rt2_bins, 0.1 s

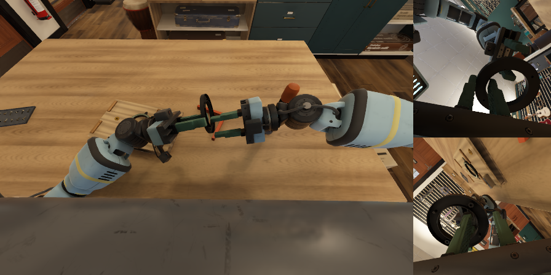R 432 -26 156, 1 95 -31, -50 -26 -83, 38. L 417 14 205, 0 -95 31, 85 -17 -50, 21. Base. Camera 197 1 490, 51 1 -86, 1 -100 0

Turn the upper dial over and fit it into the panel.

0 125 121 130 125 126 128 167 128 128 128 128 128 128 255 128 128 128
